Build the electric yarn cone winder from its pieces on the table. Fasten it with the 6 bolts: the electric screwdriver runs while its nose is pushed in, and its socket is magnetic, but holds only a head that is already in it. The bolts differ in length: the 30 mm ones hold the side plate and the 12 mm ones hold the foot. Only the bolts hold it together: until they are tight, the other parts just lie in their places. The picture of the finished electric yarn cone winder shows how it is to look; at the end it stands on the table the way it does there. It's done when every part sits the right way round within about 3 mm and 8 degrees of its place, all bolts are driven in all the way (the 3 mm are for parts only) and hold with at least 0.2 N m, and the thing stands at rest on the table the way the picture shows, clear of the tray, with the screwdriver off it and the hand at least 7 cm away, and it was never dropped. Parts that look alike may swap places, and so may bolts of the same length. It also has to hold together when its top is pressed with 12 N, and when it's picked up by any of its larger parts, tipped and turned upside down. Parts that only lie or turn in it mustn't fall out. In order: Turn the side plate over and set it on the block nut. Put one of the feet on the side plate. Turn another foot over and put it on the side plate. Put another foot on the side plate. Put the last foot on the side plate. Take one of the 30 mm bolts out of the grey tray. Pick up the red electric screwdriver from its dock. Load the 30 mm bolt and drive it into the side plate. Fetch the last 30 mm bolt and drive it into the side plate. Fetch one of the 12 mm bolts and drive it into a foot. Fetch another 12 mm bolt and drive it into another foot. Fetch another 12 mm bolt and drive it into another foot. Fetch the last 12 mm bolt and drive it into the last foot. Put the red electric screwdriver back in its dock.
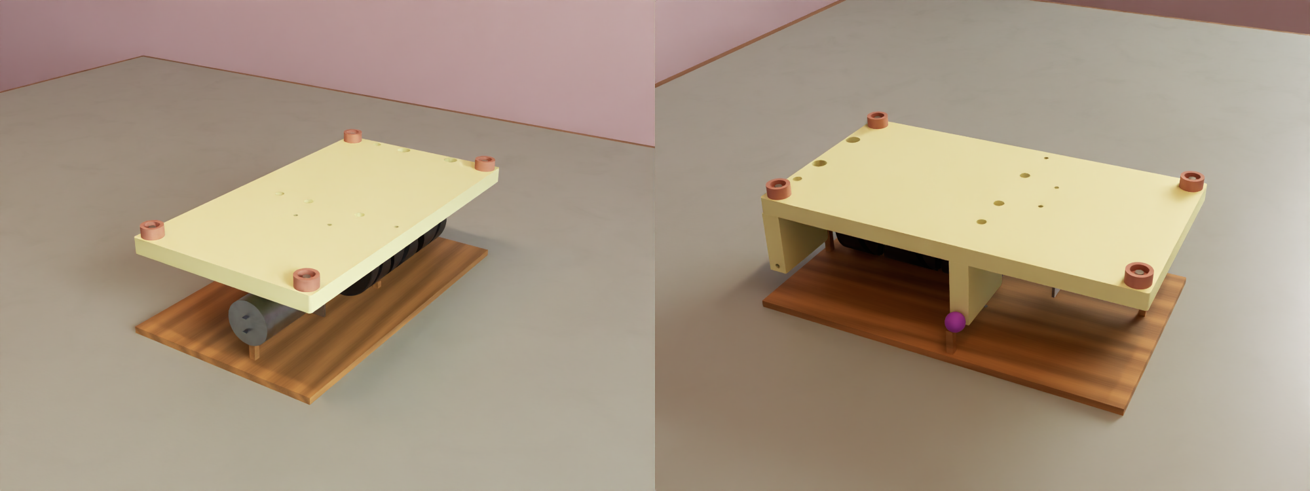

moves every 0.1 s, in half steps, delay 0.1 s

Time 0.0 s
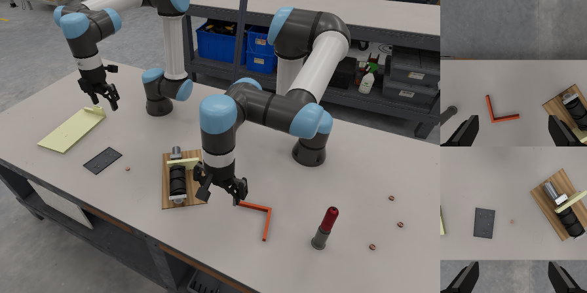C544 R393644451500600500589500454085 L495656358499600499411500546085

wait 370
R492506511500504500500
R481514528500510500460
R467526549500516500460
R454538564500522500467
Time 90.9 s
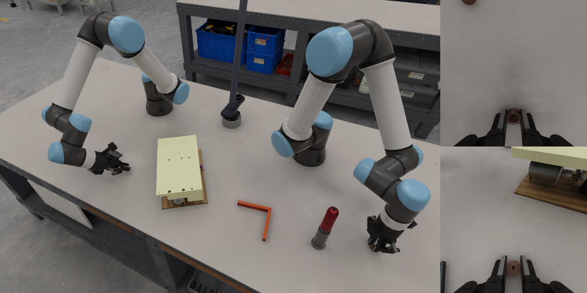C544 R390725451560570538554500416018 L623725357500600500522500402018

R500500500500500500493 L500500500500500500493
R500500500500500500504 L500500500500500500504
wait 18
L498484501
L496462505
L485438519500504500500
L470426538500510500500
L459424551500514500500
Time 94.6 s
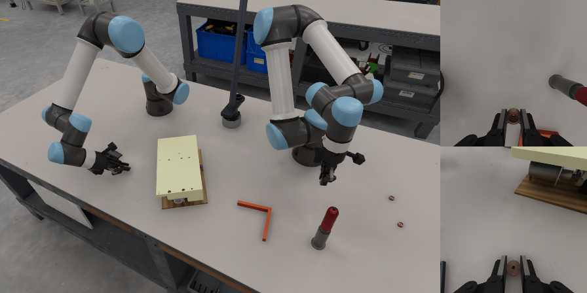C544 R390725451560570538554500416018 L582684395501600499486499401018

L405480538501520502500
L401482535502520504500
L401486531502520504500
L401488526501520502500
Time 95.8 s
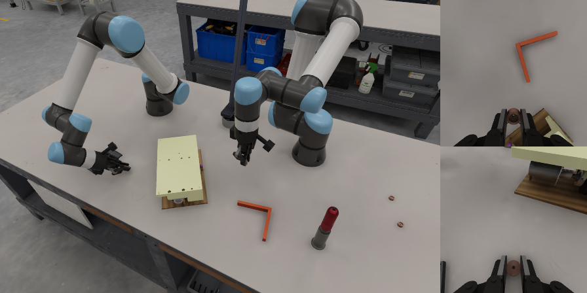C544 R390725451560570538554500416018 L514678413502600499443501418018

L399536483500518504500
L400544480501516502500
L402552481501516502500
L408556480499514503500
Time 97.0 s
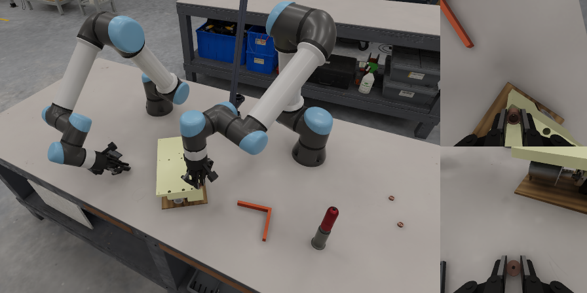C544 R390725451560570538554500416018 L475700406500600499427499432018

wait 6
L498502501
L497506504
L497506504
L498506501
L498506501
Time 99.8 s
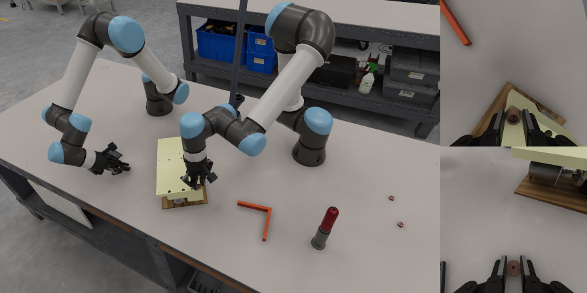C544 R390725451560570538554500416018 L475702406500600499427499432025

L500498500
R504484500 L500484500
R510464497499500503500 L498466501
R520454494491498509500 L493458504505498497500
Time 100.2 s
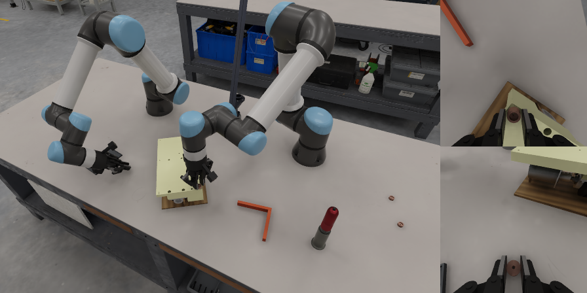C544 R391723451560570538554500416018 L475701406500600499427500432022

R529458494483496515500 L488464508513496491500
R536460491475494522500 L484472513520494483500
R541462488473494525500 L481476516526492480512
R541466488473494525500 L480480517529492478500
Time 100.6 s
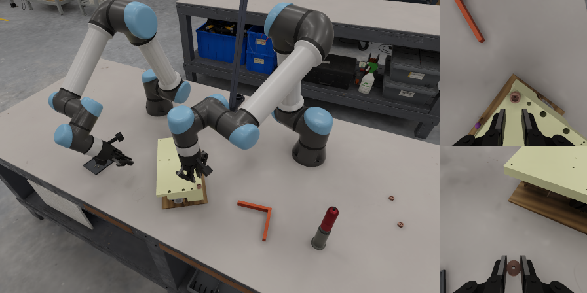C544 R398713449549582530557496418018 L472692408508599510429512430022

R541468488473494525500 L480482517529492478500
R541474488473494525500 L480482517531490477500
R539478489472494524500 L480482517531490477500
R538482491472494524500 L480486517531490477500
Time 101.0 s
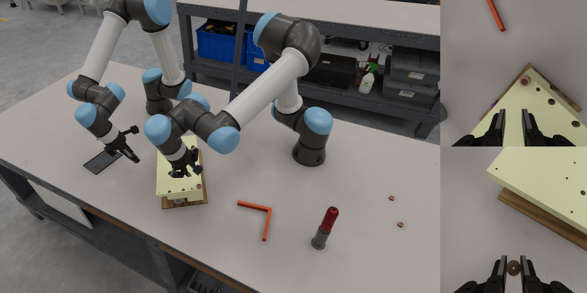C544 R406707447533593516561491422018 L468688412520594528437535431022

R540482491473494525500 L480484517530490475500
R543482491473494525500 L479484515530490475500
R543480491473494525500 L476482515531490477500
R540478491472494524500 L478484514531490477500
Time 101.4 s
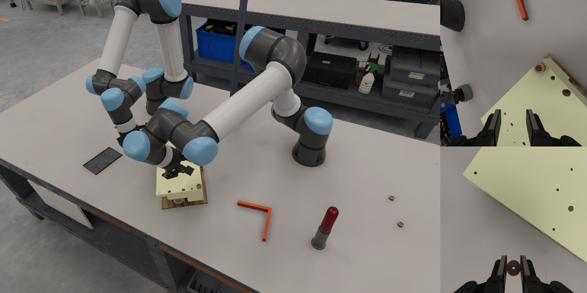C544 R414703445515599497567488427018 L464685415532581549449558436034

R539478489472494524500 L479484515531490477500
R539478489473494525500 L479484515531490477500
R539480489473492525500 L479484515533490476500
R539480489473492525500 L477484516531490477500
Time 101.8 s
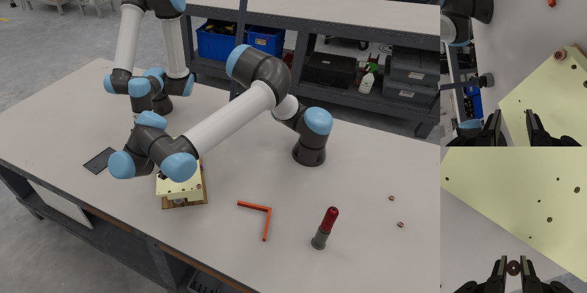C544 R424698442495597475573486434018 L458680419540561568466579449034

R539480489473494525500 L477484516529492478500
R542480490472494524500 L479484515525492483500
R542480490472494524500 L483490511518494486500
R544478489473494525500 L490494507512496492500
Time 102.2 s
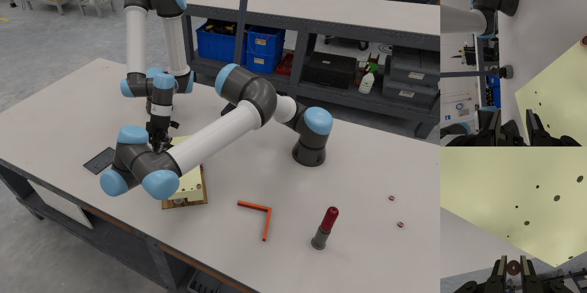C544 R433693440480587455579487440018 L454676422542542580480591463034

R544478489473492525500
R543478487473492525500
R542478485473494525500
R544478484473494525500
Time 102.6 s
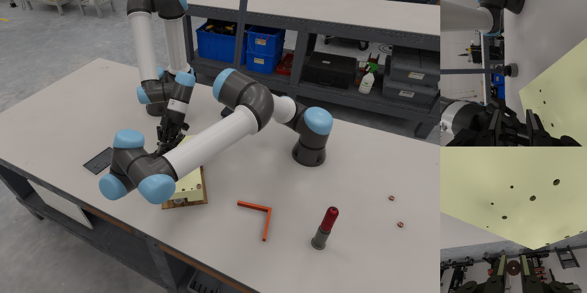C544 R441689438469574439583490446018 L453676423543538582483592466034

R546480485473494525500
R549480486473494525500
R549476486473494525500
R542480490479494520500
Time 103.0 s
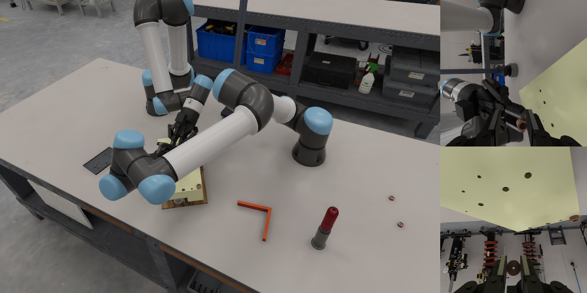C544 R452683435460551424587496452018 L453676423543538582483593466034

R532488492485496515500
R518494495491498509500
hold
hold
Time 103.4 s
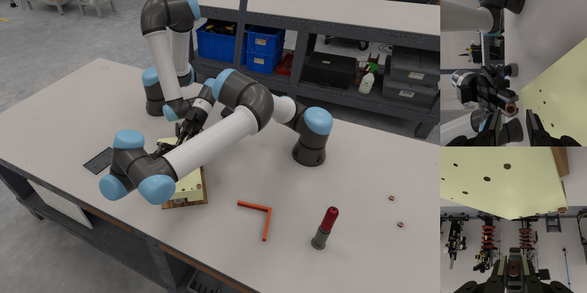C544 R458680434458539418589499454018 L453676423543538582483593466034

hold
hold
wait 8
L501500502
L504502512
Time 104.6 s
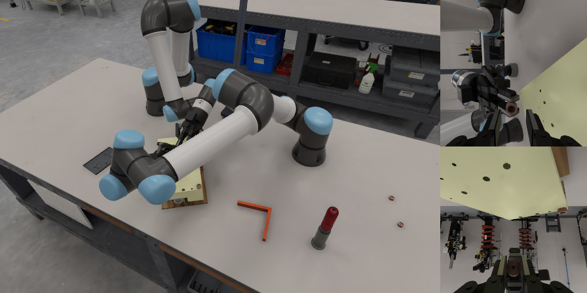C544 R458680434458539418589500454018 L453676423543538582483593466034

L506504520500502500500
L507504521
L506506517
L507506510
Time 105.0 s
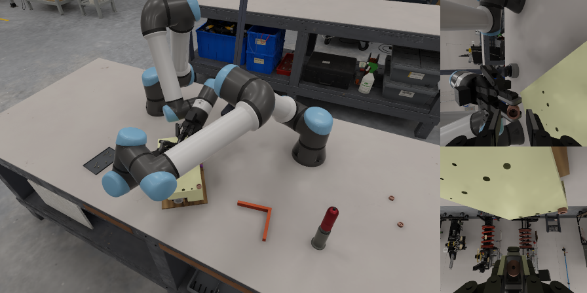C544 R458680434458539418589500454018 L454677427543538582483593467034

L506504508
L505502504
hold
hold
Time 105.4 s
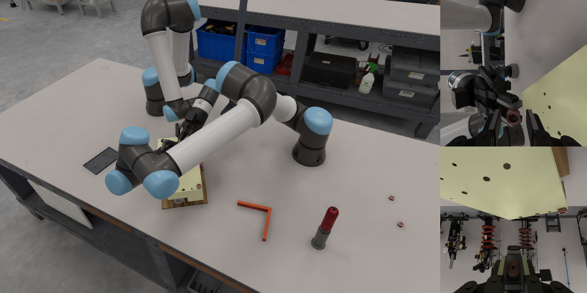C544 R458680434458539418589500454018 L455678428543538582483593466034

L500500500500500500478
hold
hold
hold
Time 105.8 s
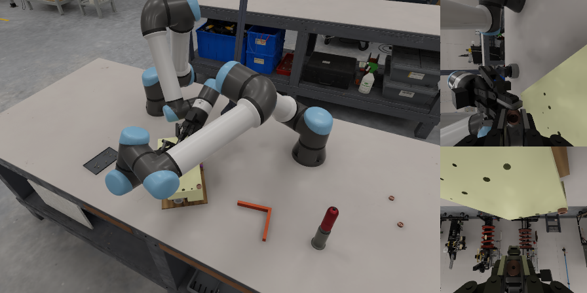C544 R458680434458539418589500454018 L455678428543538582483593466018

hold
L500500500500500500493
L500500500498500501504
hold
L500502500500500500500
hold
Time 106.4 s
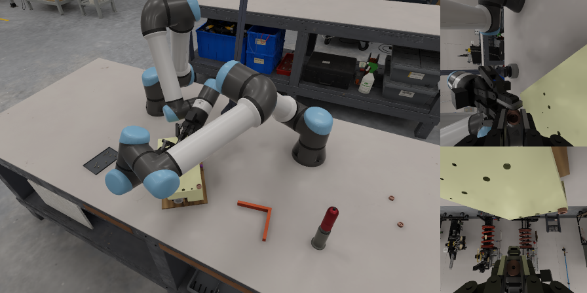C544 R458680434458539418589500454018 L455678428543538582483592466018

L500500500
hold
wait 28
R500500500500500500516
hold
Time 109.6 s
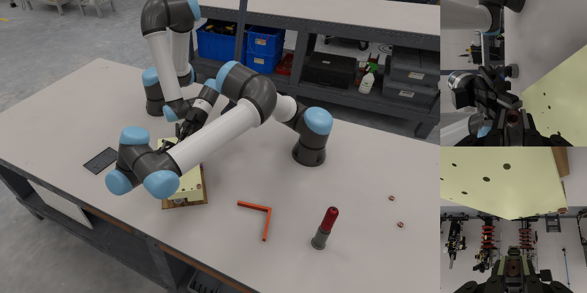C544 R458680434458539418589500454018 L455678428543538582483593466018

hold
hold
hold
R506502503
R509506509
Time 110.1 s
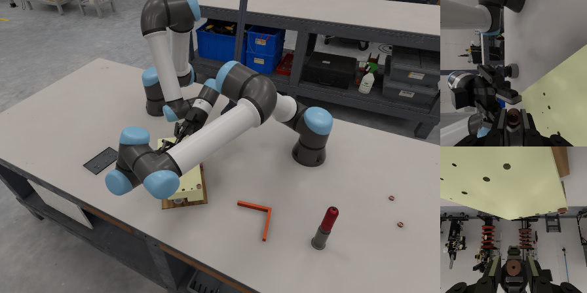C544 R458680434458539418589500454034 L455678428543538582483593466018

R500510518502500499500
R486510525505500497500
R457504529514500493500
R428502530525500487500
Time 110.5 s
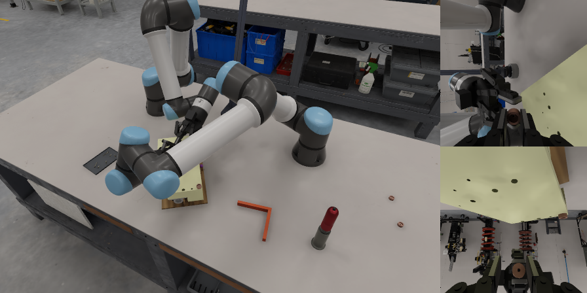C544 R457682438459542419589500454034 L455678428543538582483593466018

R412502530532500483500
R413502527534500483500
R412500525534502483500
R416502525534502483500
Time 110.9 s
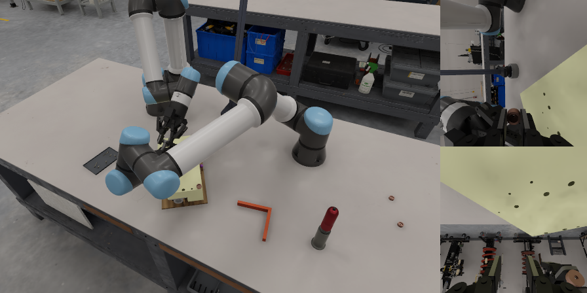C544 R438683444465563431589500454034 L455678428543538582483593466018

R416500525536500482500 L496500502498500501500
R420496523536500482500 L495498507497502504500
R421494521536500482500 L498502522493508508500
R425498521534500483500 L506510537486512516500
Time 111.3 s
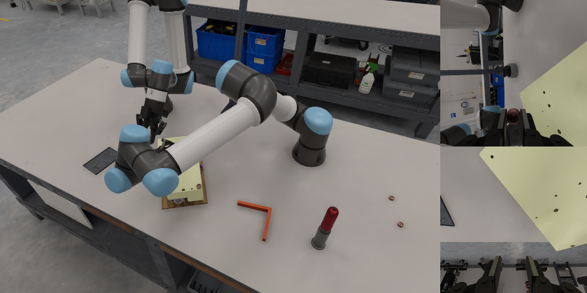C544 R422683448473580447589500454034 L455678429543539581481592466018

R422498520534502483500 L509514547482516523500
R417500523535502484500 L510516549479518524500
R413498523535500484500 L511516548477518525500
R414496522534500483500 L510514545476518528500
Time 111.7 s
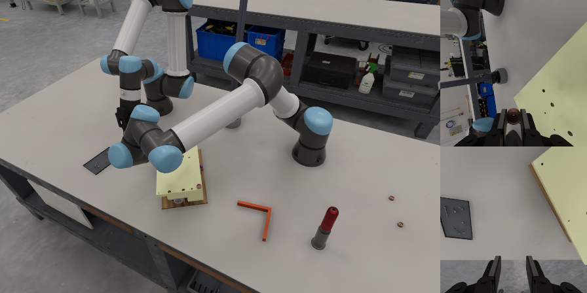C544 R403683453486595472589500454034 L457681439546556569462583458018

R414498522532500483500 L507514544476518528500
R413500523533500485500 L507514544477518525500
R427500520526500489500 L507512539477518525500
R447500514519500493500 L507510539478518527500
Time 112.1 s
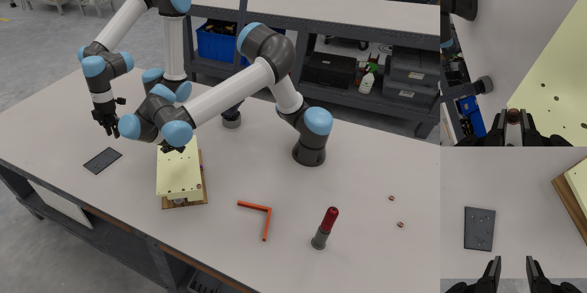C544 R384682458498600494589499454034 L458685449542574553442566453018

R471500508510500497500 L509510540478518527500
L512512541478518527500
L512512541478518527500
R499502498 L511512539478518527500
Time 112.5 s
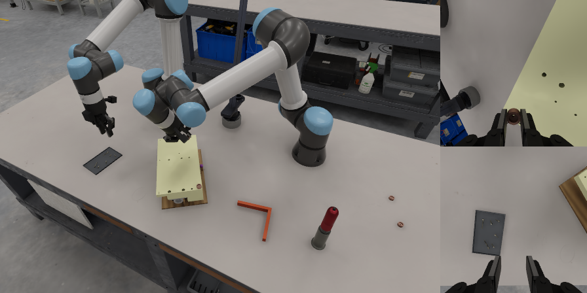C544 R379682460501600499589499454034 L460687458532588535424546453018

L509514540477518525500
L509516543477518525500
L508518546478518527500
L510520545480518526500
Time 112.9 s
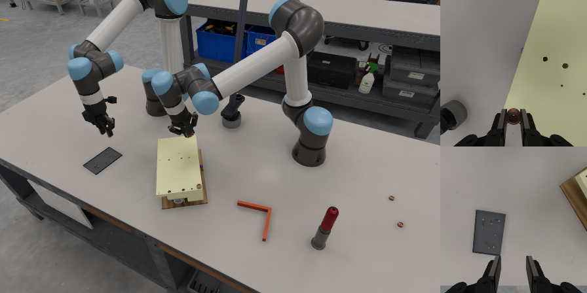C544 R379682460500600500589500454034 L462691466518597516412523459018

L510524542480518526500
L509528540481516524500
L508530532488512515500
L503532519495506507500
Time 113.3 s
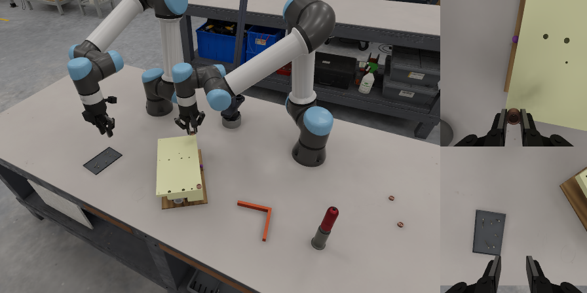C544 R379682460500600500589500454034 L464696475502600501405502468018

L502522508
hold
L501502502
hold
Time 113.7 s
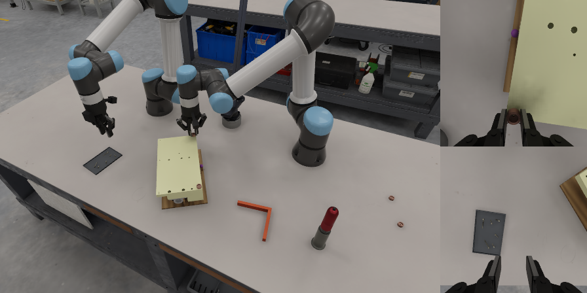C544 R379682460500600500589500454034 L465700477500600499405500470018

L500500500
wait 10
L500504500
L498508501
L498508501
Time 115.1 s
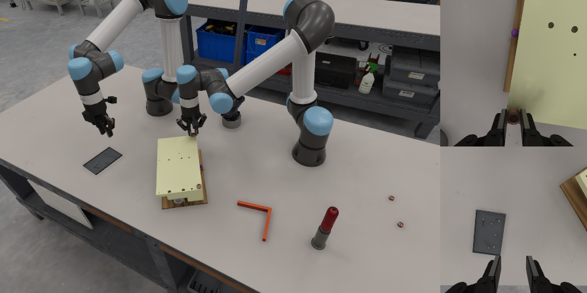C544 R379682460500600500589500454034 L465700477500600500405500470018

L499504503
L501504502
hold
L500502500
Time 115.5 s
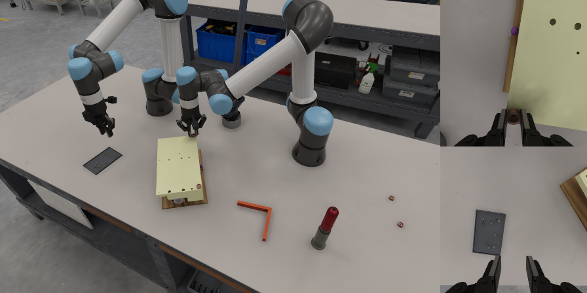C544 R379682460500600500589500454034 L464701477500600500405500470018

L500502500
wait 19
L500502500500500500514
L500502500500500500504
hold
hold
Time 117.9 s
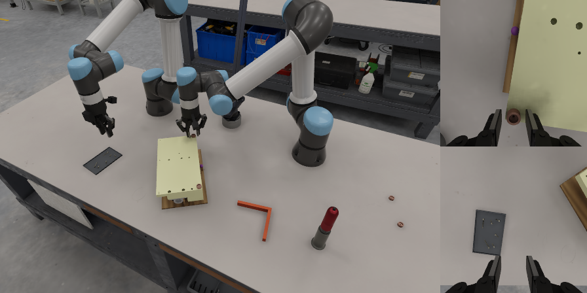C544 R379682460500600500589500454034 L465702477500600500405500470033

hold
L502486499
L504468498
L511458487500498500500
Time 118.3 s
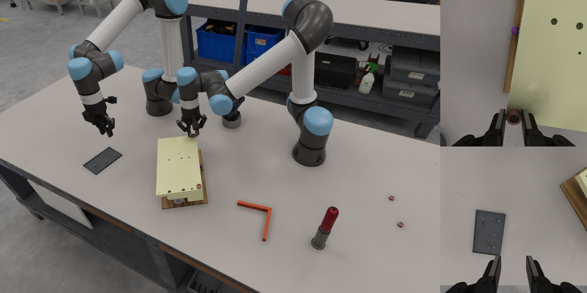C544 R379682460500600500589500454034 L465701477500600500405500470022

L525460474500496500500
L542462456500494500500
L557462441500492500512
L564462433499490498500
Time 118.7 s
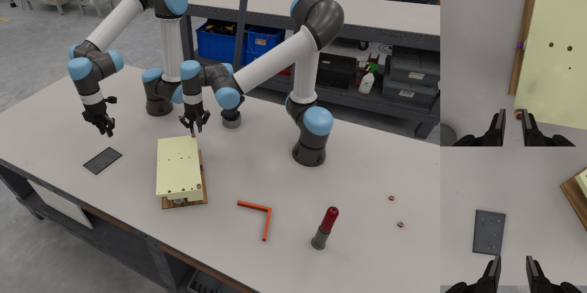C544 R379682460500600500589500454034 L470692472499600500406499467022

L573460428499488498500
L576462429499488498500
L573466433499488498500
L576472434499488498500
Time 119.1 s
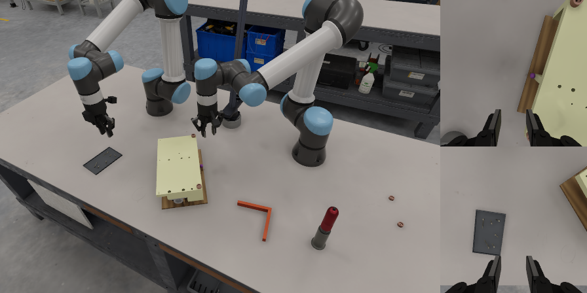C544 R379682460500600500589500454034 L483685459499600500408499461034

L581478434499486498500
L584480436499486498500
L590480438498486496500
L591486442498486496500
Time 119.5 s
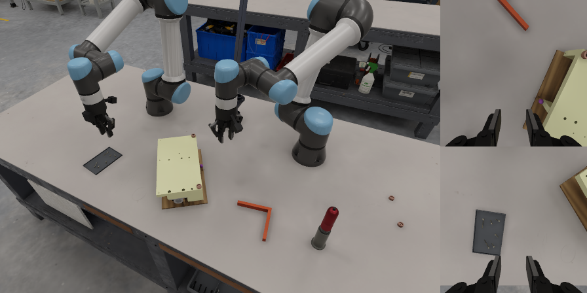C544 R379682460500600500589500454034 L500679445498600500412499452034

L592494443499486498500
L597502448499486498500
L603506451498486496500
L599510456498486496500
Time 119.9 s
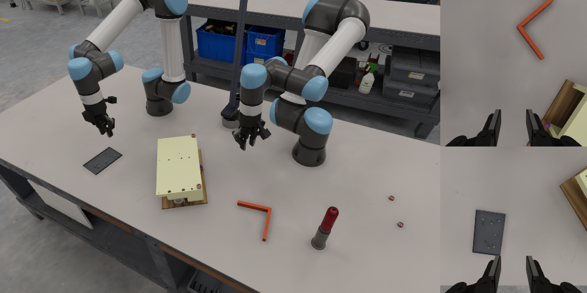C544 R379682460500600500589500454034 L523677431498600500418498442034

L599512460501486497500
L598512463501486497500
L595508462499484498500
L599506460498484496500
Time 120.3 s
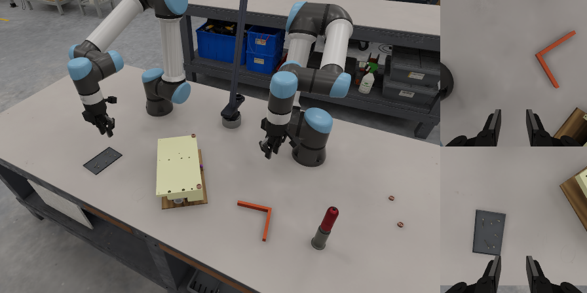C544 R379682460500600500589500454034 L544679422499600500425499434034

L601504459498486496500
L601506461501486497500
L603508460501484497500
L604510462501484497500
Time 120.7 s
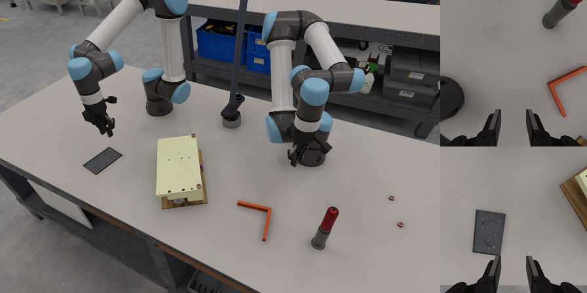C544 R379682460500600500589500454034 L566681414499600499433499426034

L604514466499486498500
L604520471499486498500
L604522475501486497500
L606524479501486497500
